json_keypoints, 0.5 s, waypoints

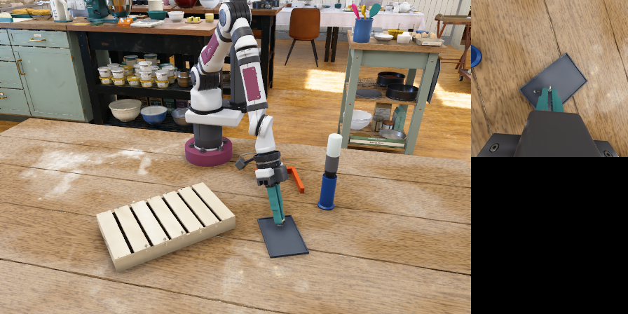R 354 299 796, 29 28 -92, 91 -37 18, 6. Camera 1113 360 1376, -86 -20 -47, -23 97 0
{"arm": {"points": [319.1, 265.8, 905.4, 342.4, 303.7, 793.2, 366.2, 294.1, 798.0]}}

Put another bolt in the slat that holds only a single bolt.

{"arm": {"points": [344.2, 258.0, 907.1, 358.9, 306.1, 797.7, 370.1, 289.6, 793.9]}}
